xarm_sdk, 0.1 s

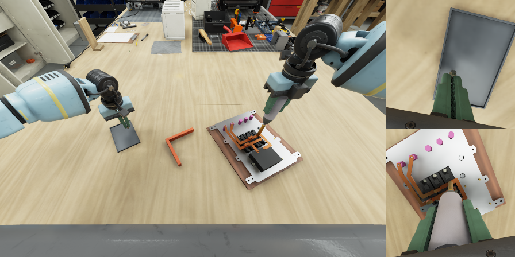R 533 -262 197, 0 0 -100, 19 -98 0, 36. L 595 289 42, 0 0 -100, -51 86 0, 3. Base. Head 0 52. Camera 195 0 526, 61 0 -79, 0 -100 0
right.set_servo_cartesian([532.8, -261.6, 196.6, 179.8, -0.2, 10.7])
right.set_gripper_position(277)
left.set_servo_cartesian([595.5, 289.4, 41.8, -179.9, -0.1, -149.3])
left.set_gripper_position(21)
base.move(0.0, 0.0, 0.0)
head.move(0.0, 52.1)

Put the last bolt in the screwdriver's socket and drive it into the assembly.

right.set_servo_cartesian([531.8, -260.7, 209.6, 179.9, -0.2, 10.7])
right.set_gripper_position(151)
left.set_servo_cartesian([590.3, 265.7, 58.7, -176.9, -6.7, -146.5])
left.set_gripper_position(2)
base.move(0.1, -0.2, 0.0)
